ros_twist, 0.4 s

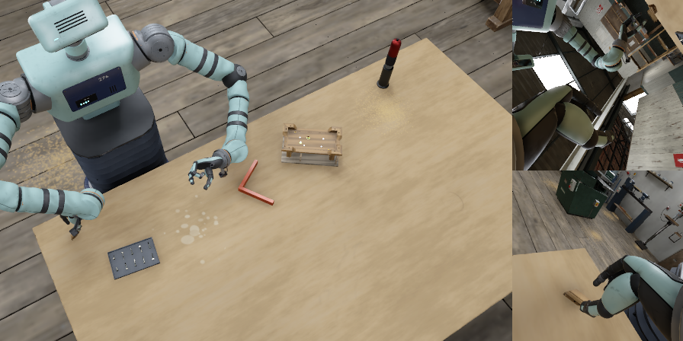R 370 -257 55, 8 -15 -99, -89 -46 0, 19, tips 13 18 105, 13 61 106, 6 37 62. L 520 137 179, 80 -59 13, 57 67 -47, 19, tips 12 -17 104, 13 -61 106, 5 -36 62. Base. Camera 1246 -109 1492, -44 27 -86, 53 85 0

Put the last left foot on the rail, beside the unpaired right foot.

right_twist: {linear: {x: -0.001, y: -0.001, z: 0.000}, angular: {x: 0.00, y: 0.00, z: 0.00}}
right_gripper: {position: 0.019}
right_thumb: {thumb_x: 0.000, thumb_y: 0.000, thumb_z: 0.000}
right_index: {index_x: 0.000, index_y: 0.000, index_z: 0.000}
right_middle: {middle_x: 0.000, middle_y: 0.000, middle_z: 0.000}
left_twist: {linear: {x: -0.011, y: -0.053, z: 0.008}, angular: {x: -0.15, y: 0.14, z: 0.11}}
left_gripper: {position: 0.019}
left_thumb: {thumb_x: 0.000, thumb_y: 0.000, thumb_z: 0.000}
left_index: {index_x: 0.000, index_y: 0.000, index_z: 0.000}
left_middle: {middle_x: 0.000, middle_y: 0.000, middle_z: 0.000}
cmd_vel: {linear: {x: 0.000, y: 0.000}, angular: {z: 0.000}}
